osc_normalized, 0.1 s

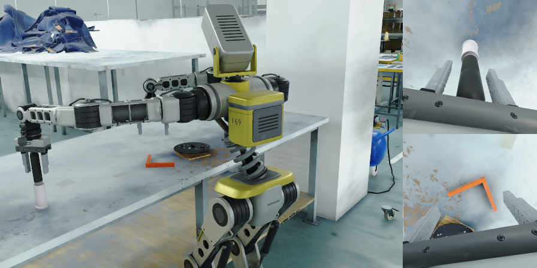R 487 95 171, 0 -1 -100, 73 69 0, 110. L 411 619 146, 1 0 -100, 74 67 0, 60. Base. Camera -1053 945 649, 78 -56 -27, -59 -81 -3

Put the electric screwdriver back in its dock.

[0.000, 0.000, 0.000, 0.000, 0.000, 0.000, -1.00, 0.002, 0.003, 0.055, 0.000, 0.000, 0.000, -0.10, 0.000, 0.000, 0.000]
